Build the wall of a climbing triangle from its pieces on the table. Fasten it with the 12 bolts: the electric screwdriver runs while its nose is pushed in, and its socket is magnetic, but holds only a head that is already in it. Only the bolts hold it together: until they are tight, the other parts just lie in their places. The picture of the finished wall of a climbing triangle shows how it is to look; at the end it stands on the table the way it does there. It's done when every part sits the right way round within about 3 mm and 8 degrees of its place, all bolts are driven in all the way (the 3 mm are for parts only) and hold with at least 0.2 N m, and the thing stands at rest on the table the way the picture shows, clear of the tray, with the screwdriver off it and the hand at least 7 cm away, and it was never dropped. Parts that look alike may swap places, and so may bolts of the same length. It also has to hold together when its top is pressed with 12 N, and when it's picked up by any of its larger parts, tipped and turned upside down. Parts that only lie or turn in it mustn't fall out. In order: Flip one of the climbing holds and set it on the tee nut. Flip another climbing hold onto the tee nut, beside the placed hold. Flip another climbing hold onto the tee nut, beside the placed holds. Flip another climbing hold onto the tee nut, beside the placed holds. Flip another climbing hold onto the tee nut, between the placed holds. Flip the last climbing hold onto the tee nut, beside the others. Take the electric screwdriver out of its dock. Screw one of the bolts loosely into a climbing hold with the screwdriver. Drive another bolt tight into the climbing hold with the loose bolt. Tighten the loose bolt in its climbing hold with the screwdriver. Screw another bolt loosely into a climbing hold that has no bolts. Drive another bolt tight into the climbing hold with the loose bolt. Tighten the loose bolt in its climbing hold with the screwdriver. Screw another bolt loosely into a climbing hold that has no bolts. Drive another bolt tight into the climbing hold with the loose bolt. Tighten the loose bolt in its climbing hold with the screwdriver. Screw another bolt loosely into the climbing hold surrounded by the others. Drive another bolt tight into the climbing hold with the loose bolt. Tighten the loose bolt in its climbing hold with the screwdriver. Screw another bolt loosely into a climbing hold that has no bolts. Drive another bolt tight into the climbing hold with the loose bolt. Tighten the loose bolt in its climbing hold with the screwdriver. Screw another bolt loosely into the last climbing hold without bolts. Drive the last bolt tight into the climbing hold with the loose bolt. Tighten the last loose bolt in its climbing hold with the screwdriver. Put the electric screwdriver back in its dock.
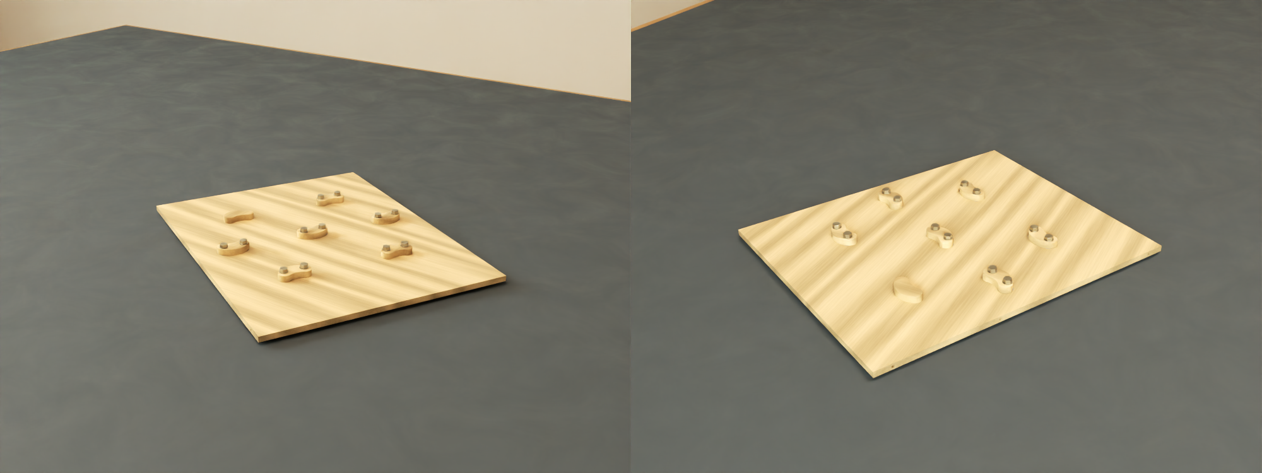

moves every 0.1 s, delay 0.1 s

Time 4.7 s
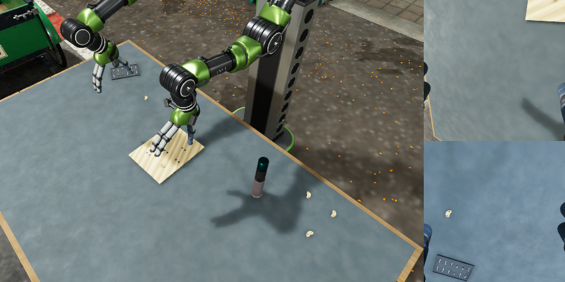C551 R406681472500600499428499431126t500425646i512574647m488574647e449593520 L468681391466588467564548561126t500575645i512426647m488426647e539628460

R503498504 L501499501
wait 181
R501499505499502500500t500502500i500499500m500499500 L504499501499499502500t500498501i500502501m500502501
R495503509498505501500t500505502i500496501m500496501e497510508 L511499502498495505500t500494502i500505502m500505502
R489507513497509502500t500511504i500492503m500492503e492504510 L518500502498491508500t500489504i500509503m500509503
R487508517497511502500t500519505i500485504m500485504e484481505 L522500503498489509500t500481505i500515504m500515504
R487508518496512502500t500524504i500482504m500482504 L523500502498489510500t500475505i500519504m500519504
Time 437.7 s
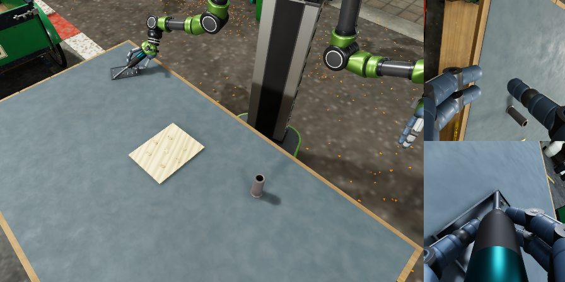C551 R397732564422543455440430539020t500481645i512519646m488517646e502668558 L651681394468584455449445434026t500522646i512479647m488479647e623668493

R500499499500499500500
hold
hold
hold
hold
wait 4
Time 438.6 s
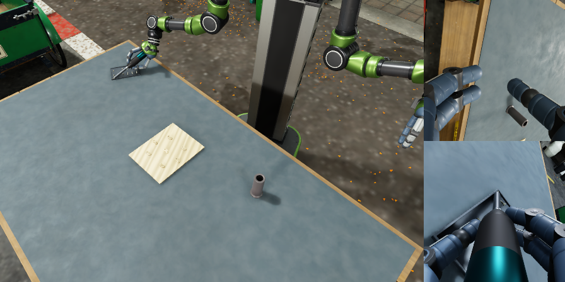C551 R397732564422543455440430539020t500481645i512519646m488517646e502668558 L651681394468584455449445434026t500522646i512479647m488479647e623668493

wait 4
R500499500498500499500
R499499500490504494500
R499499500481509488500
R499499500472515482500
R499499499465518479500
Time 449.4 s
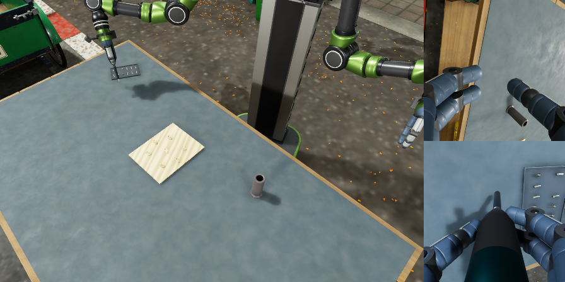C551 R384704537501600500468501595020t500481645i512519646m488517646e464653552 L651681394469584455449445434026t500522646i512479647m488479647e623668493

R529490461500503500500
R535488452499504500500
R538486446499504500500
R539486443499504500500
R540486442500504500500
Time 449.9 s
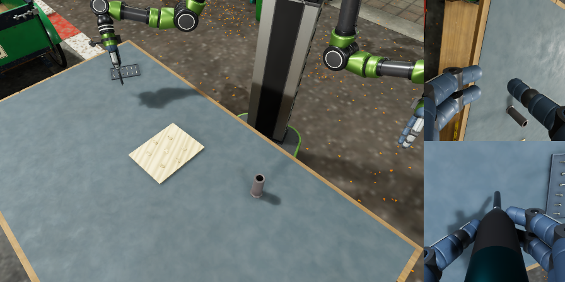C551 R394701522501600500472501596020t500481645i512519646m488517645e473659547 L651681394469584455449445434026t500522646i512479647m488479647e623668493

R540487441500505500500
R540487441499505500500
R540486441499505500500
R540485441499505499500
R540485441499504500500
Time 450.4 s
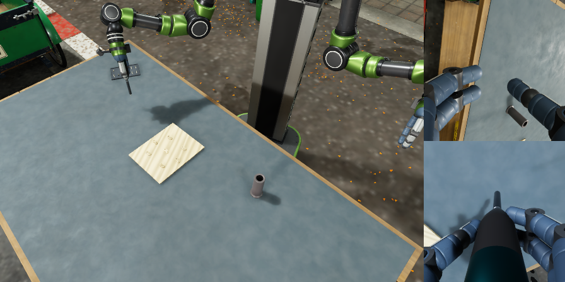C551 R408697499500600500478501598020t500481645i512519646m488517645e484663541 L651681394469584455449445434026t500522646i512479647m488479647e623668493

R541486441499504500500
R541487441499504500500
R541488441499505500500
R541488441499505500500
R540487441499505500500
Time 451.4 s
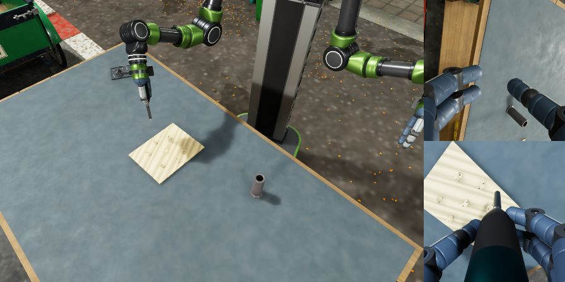C551 R438687452501600499490501599020t500481645i512519646m488517645e493663528 L651682394469584455449445434026t500522646i512479647m488479647e623668493

R524491467499503500500
R515493480
hold
R503497497
hold
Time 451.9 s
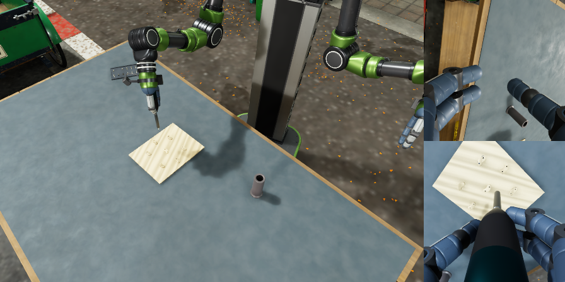C551 R447684439501600499493502600020t500481645i512519646m488517645e494662522 L651682394468584455449445434026t500522646i512479647m488479647e623668493

hold
hold
hold
hold
hold
hold
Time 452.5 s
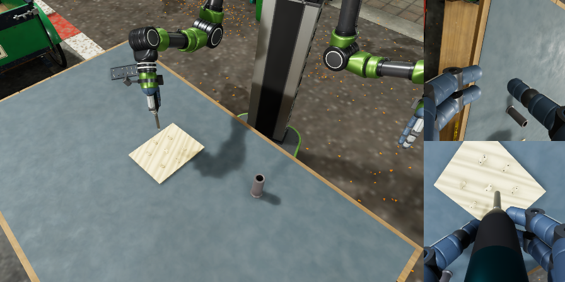C551 R447684438501600498493502600020t500481645i512519646m488517645e494662522 L651682394468584455449445434026t500522646i512479647m488479647e623668493

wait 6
R500501502
R499505502i500481492
R498511504
R496516505
R495522507
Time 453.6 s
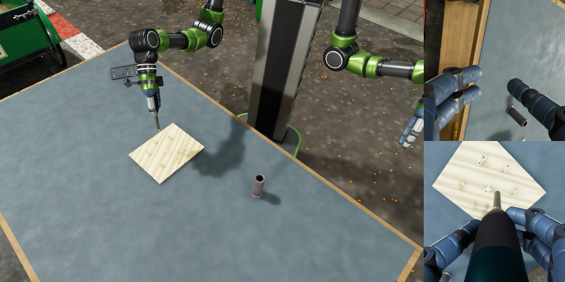C551 R447687439501600498493502600020t500481645i512519646m488517645e494662522 L651682394468584455449445434026t500522646i512479647m488479647e623668493

R494527509
R493530510
R492531510
R492531509
R493529509
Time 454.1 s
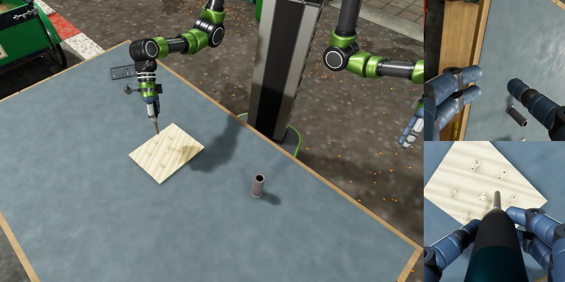C551 R444698442501600498493502600020t500481645i512519646m488517645e495663525 L651682394468584455449445434026t500522646i512479647m488479647e623668493

R494525508
R496520506
R497513504
R499507503
hold
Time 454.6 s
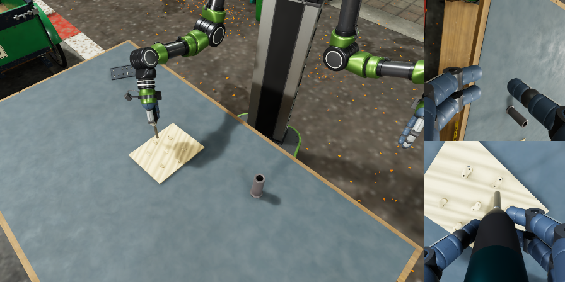C551 R442707444501600498493502600020t500481645i512519646m488517645e496664528 L651682394468584455449445434026t500522646i512479647m488479647e623668493

hold
hold
hold
hold
hold
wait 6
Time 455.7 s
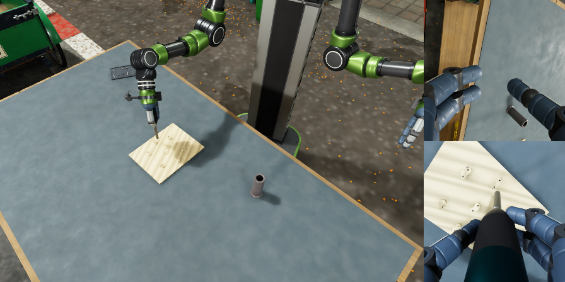C551 R442707444501600498493502600020t500481645i512519646m488517645e496664528 L651682394468584455449445434026t500522646i512479647m488479647e623668493

hold
hold
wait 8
R500499501
R499500500
R498501499
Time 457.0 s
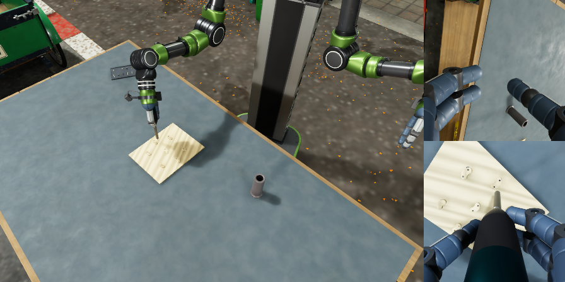C551 R442707444501600498493502600020t500481645i512519646m488517645e496664528 L651682394468584455449445434026t500522646i512479647m488479647e623668493

R496501498
R496502498t500520492
R496501498
R497501498
R497501498
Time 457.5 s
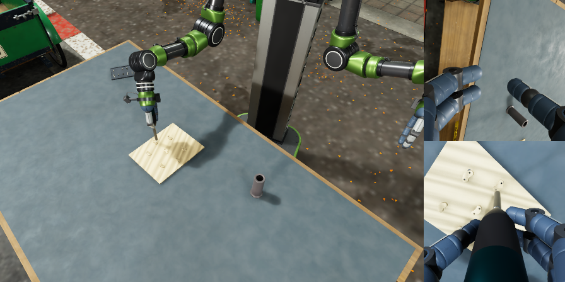C551 R441709443501600498493502600020t500481645i512519646m488517645e496664527 L651682394468584455449445434026t500522646i512479647m488479647e623668493

R499502499
R500502500
R502501501
R501500502
R500499503
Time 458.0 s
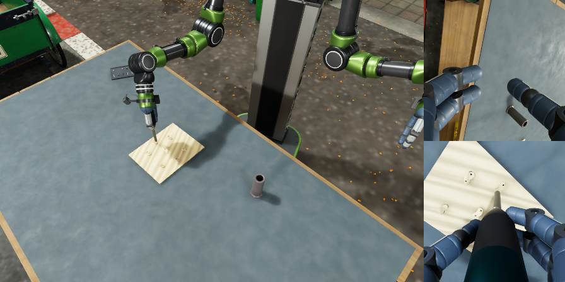C551 R440710443501600498493502600020t500481645i512519646m488517645e495664527 L651682394468584455449445434026t500522646i512479647m488479647e623668493

R499498502
R499498500
R501499499
R502499500
R502499502
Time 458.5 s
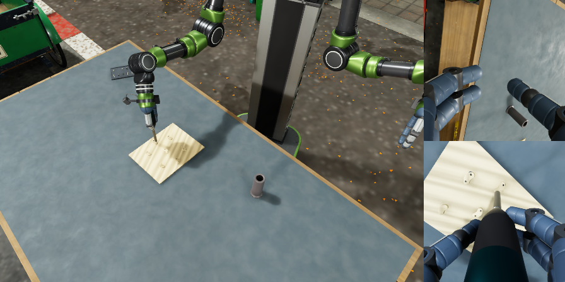C551 R440710443501600498493502600020t500481645i512519646m488517645e495664527 L651682394468584455449445434026t500522646i512479647m488479647e623668493

R501498503
R499498502
R498498500
R499499499
R501499499
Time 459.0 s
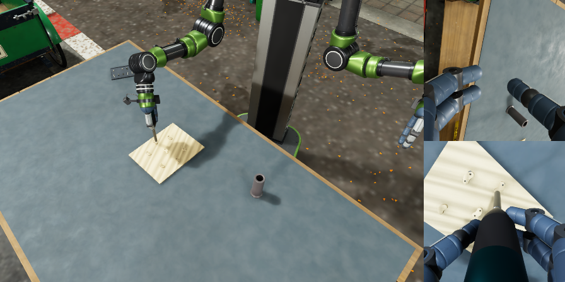C551 R440710443501600498493502600020t500481645i512519646m488517645e495664527 L651682394468584455449445434026t500522646i512479647m488479647e623668493

R502499502
R501499504
R499499503
R497499501
R499499499
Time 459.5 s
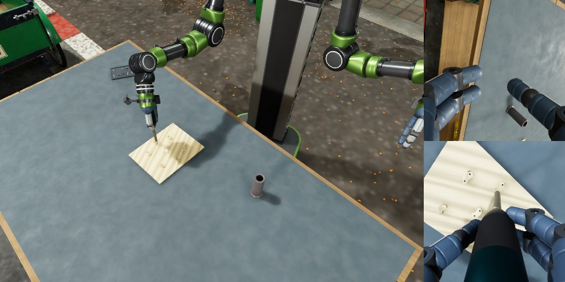C551 R440710443501600498493502600020t500481645i512519646m488517645e495664527 L651682394468584455449445434026t500522646i512479647m488479647e623668493

R502498499
R504498501
R504498504
R501499504
R499500502
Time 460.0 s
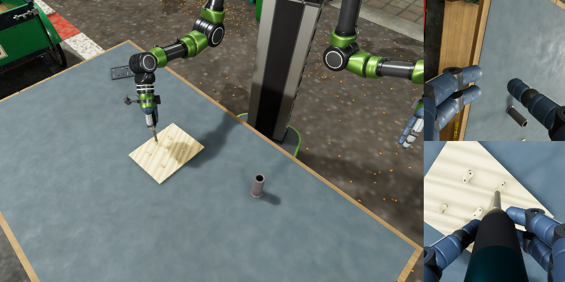C551 R441710443501600498493502600020t500481645i512519646m488517645e496664527 L651682394468584455449445434026t500522646i512479647m488479647e623668493

hold
hold
Rm500484494
hold
hold
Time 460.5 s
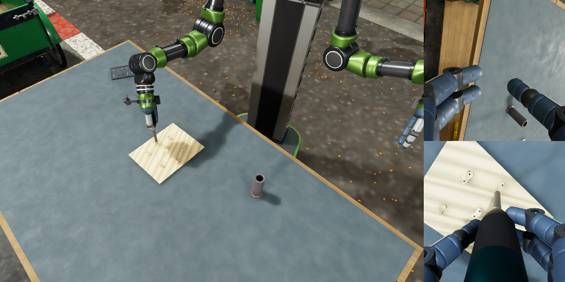C551 R440711443501600498493502600020t500481645i512519646m488517646e495664527 L651682394468584455449445434026t500522646i512479647m488479647e623668493

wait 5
R499499500
R498500500
R499501500
R501500501
R502500502
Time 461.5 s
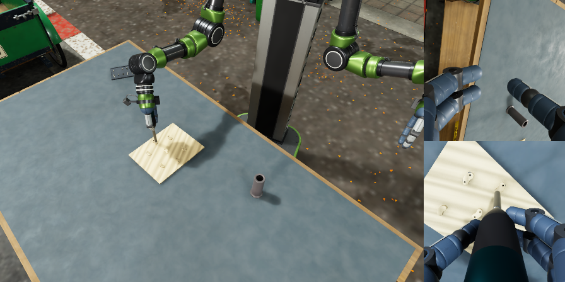C551 R440711443501600498493502600020t500481645i512519646m488517646e495664527 L651682394468584455449445434026t500522646i512479647m488479647e623668493

R501499503
R499499502
R498499500
R499499499
R501499499
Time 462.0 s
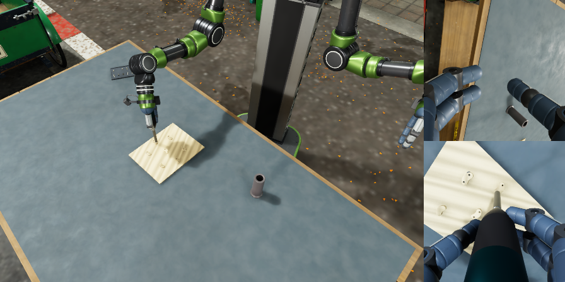C551 R440711443501600498493502600020t500481645i512519646m488517646e495664527 L651682394468584455449445434026t500522646i512479647m488479647e623668493

R502499501
R501499504
R499499504
R497499502
R499499500
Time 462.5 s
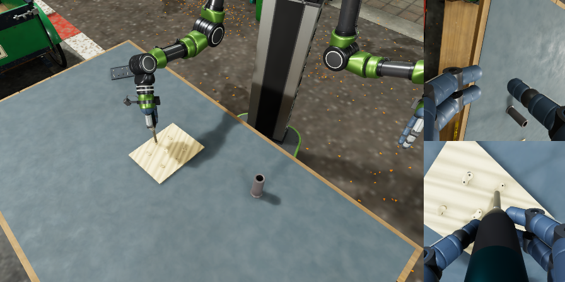C551 R440712443501600498493502600020t500481645i512519646m488517646e495664527 L651682394468584455449445434026t500522646i512479647m488479647e623668493

R501499499
R503499501
R502499503
R500499503
R497499501
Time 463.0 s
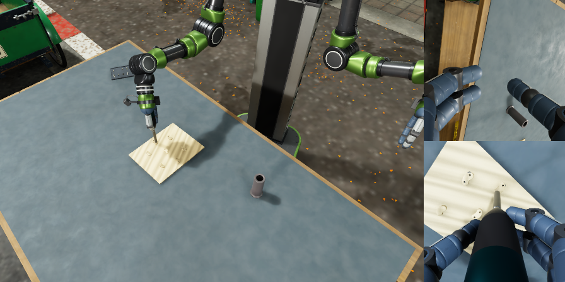C551 R440712443501600498493502600020t500481645i512519646m488517646e495664527 L651682394468584455449445434026t500522646i512479647m488479647e623668493

R498500499
R500500498
R502500500
R503500504
R500500504
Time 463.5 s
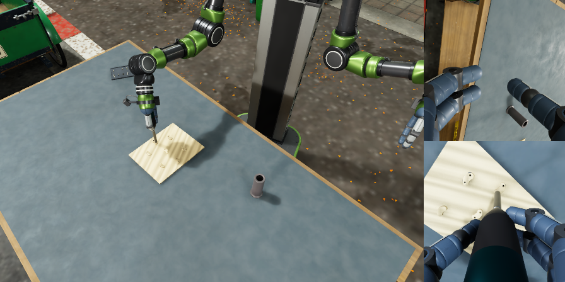C551 R440712443501600498494502600020t500481645i512519646m488517646e495664527 L651682394468584455449445434026t500522646i512479647m488479647e623668493

R498500503
hold
R500501500
hold
hold
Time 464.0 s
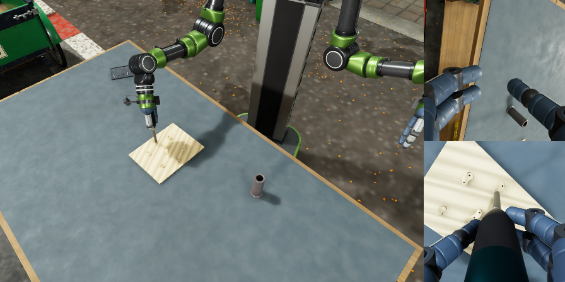C551 R440712443501600498493502600020t500481645i512519646m488517646e495664527 L651682394468584455449445434026t500522646i512479647m488479647e623668493

hold
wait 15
R500502501
R500504501
R500506501
hold
